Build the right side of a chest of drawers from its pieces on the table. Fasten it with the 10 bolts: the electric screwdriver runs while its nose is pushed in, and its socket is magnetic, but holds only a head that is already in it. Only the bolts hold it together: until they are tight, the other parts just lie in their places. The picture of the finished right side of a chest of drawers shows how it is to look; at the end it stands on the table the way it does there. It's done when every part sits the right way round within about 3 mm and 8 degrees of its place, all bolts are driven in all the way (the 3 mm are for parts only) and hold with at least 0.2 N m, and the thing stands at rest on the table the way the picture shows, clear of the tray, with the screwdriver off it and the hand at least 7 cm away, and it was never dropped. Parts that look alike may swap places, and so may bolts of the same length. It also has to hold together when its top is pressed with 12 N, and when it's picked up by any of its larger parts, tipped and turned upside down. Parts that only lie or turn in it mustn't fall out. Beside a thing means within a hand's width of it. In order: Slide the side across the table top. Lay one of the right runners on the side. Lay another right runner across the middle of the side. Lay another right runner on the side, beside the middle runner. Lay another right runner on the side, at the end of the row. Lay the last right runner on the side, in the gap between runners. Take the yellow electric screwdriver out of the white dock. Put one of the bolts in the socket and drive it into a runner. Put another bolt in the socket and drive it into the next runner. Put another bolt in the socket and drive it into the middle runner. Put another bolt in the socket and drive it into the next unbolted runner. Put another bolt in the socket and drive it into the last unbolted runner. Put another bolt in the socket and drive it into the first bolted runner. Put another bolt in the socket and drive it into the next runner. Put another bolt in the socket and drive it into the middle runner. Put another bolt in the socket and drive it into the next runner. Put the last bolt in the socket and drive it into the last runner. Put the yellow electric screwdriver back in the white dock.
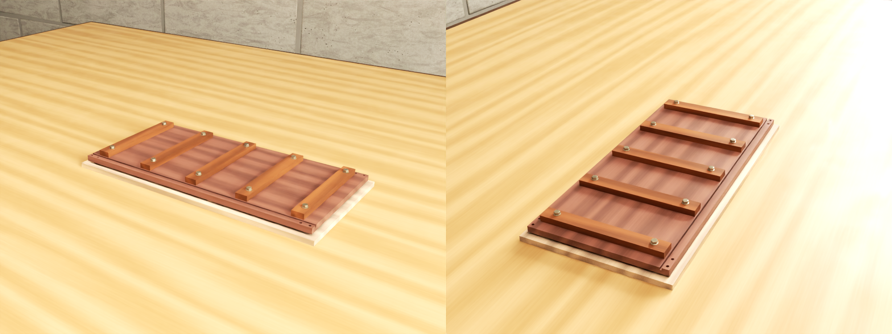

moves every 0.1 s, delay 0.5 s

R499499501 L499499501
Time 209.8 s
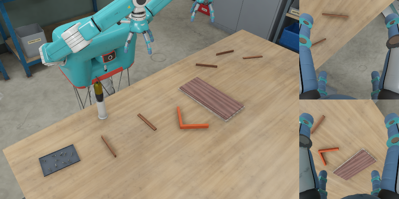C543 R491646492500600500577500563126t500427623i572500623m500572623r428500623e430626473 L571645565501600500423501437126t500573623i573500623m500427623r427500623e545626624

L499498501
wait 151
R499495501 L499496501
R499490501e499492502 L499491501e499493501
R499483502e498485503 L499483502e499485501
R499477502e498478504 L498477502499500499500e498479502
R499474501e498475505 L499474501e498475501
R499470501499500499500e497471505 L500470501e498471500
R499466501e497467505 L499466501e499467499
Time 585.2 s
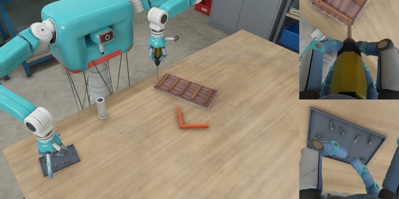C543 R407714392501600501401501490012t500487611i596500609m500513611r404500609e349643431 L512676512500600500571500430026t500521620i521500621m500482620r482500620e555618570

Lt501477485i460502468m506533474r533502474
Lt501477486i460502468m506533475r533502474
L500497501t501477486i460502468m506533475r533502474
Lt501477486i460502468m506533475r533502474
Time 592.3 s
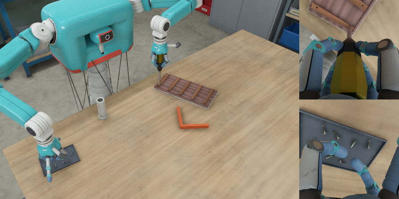C543 R406718392501600500400501491012t500487611i596500609m500513611r404500609e349645431 L515686513500600499571499430026t500521620i521500621m500482620r482500620e557623571

Lt501477486i461502469m506533475r533503475e503515501
L500503501t501477486i461502469m506533475r533503475
Lt501477486i461502469m506533475r533503475
Lt501477486i460502468m506533475r533503475
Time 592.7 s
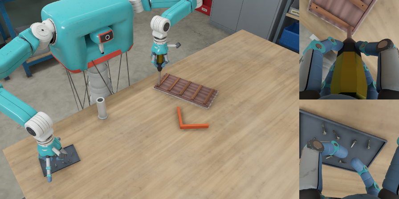C543 R406718392501600500400501491012t500487611i596500609m500513611r404500609e349645431 L515686513500600499571499430026t500521620i521500621m500482620r482500620e557624571

Lt501477486i460502468m506533475r533503475
L500503501t501477486i461502469m506533475r533503475
Lt501477486i461502469m506533475r533503475
L500503501t501477486i461502469m506533475r533503475
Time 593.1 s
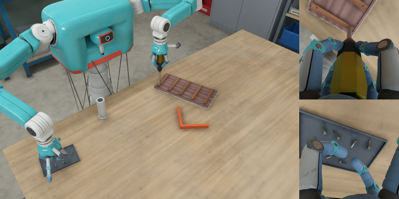C543 R406718392501600500400501491012t500487611i596500609m500513611r404500609e349646431 L515686513500600499571499430026t500521620i521500621m500482620r481500620e558627572

L500503501t501477486i460502468m506533475r533503475
L500504501t501477486i460502468m506533475r533503475
Lt501477486i461502469m506533475r533503475
Lt501477486i461502469m506533475r533503475
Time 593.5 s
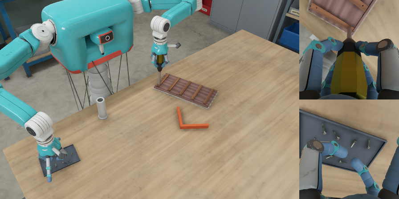C543 R406718391501600500400501491012t500487611i596500609m500513611r404500609e349645431 L515686513500600499571499430026t500521620i521500621m500482620r481500620e558627571

Lt501477486i461502469m506533475r533503475
Lt501477486i460502468m506533475r533503475
Lt501477486i460502468m506533475r533503475
Lt501477486i461502469m506533475r533503475
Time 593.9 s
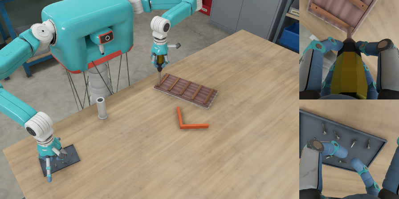C543 R406718392501600500400501491012t500487611i596500609m500513611r404500609e349646431 L515686513500600499571499430026t500521620i521500621m500482620r481500620e558627571

L499503501t501477486i461502469m506533475r533503475
Lt501477486i461502469m506533475r533503475
L500503501t501477486i461502469m506533475r533503475
Lt501477486i461502469m506533475r533503475
